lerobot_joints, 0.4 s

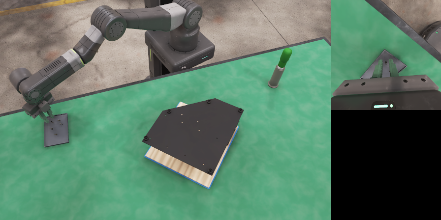R joints 80 76 22 6 84 -106, 148 -744 28, 10 5 -99, -42 91 1, 17. Torso joints 380. Camera 996 -699 1057, -49 31 -81, 53 85 0
{"j1.pos": 80.1, "j2.pos": 75.6, "j3.pos": 21.8, "j4.pos": 6.4, "j5.pos": 84.4, "j6.pos": -105.7, "grip.pos": 16, "t1.pos": 380.0}

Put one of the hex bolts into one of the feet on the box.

{"j1.pos": 80.1, "j2.pos": 76.6, "j3.pos": 21.6, "j4.pos": 6.4, "j5.pos": 83.6, "j6.pos": -106.3, "grip.pos": 11, "t1.pos": 380.0}
